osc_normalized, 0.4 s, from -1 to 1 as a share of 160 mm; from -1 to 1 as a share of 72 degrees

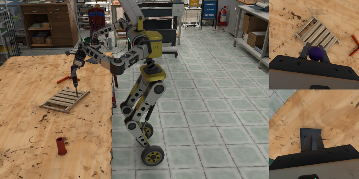R 341 -501 830, 1 9 -100, 53 85 8, 14. L 544 207 979, 47 -1 -88, -3 -100 0, 32. Base. Camera 433 1784 1664, -17 -87 -47, -98 20 -2

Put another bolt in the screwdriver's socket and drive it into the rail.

[-0.060, -0.237, -0.149, -0.054, 0.013, -0.140, 0.74, 0.000, 0.000, 0.000, 0.000, 0.000, 0.000, 0.99, 0.000, 0.000, 0.000]
